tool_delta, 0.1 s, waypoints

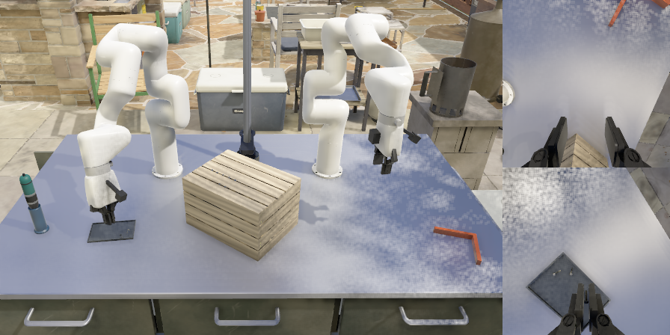R -458 886 1108, 12 95 -27, -59 -15 -79, 6. L 419 727 1183, 0 100 0, 18 0 -98, 50. Camera 976, 0 53 85, 100 0 0

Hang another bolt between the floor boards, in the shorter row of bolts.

R526482482503495468494 L500500499500501498500
